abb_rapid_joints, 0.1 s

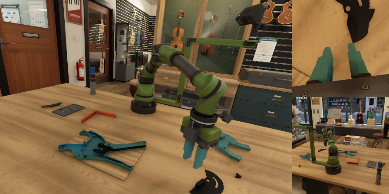R joints -31 55 12 54 -36 87 54, 456 341 88, 0 -1 -100, 61 79 -1, 30. Camera 854 318 388, -89 -32 -31, -37 93 9
MoveAbsJ [-31.2,54.7,12.4,53.7,-36.1,86.8,53.8], vmax, fine, tool0;
g_MoveTo 30.2;

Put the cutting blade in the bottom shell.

MoveAbsJ [-34.5,60.2,12.2,45.4,-37.7,90.3,50.8], vmax, fine, tool0;
